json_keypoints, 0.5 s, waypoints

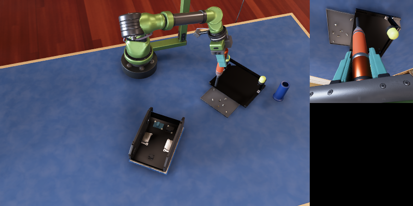R 216 310 176, 21 29 -93, -82 57 0, 34. Camera 962 -178 1086, -55 15 -82, 26 97 0
{"arm": {"points": [191.6, 274.6, 288.0, 238.7, 294.2, 176.1, 194.0, 325.2, 175.9]}}

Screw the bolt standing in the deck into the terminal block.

{"arm": {"points": [189.3, 268.1, 305.8, 222.6, 296.5, 193.6, 205.9, 308.2, 193.5]}}
